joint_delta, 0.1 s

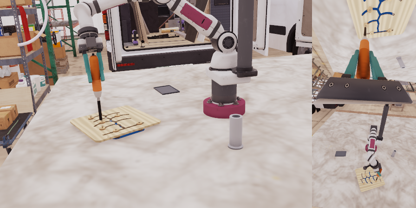R joints -1 46 58 -5 97 -135, 497 108 215, -7 41 -91, -98 -19 -1, 31. Camera 439 1155 443, -13 -94 -31, -99 15 -6

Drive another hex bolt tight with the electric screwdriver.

R500499501500500500469
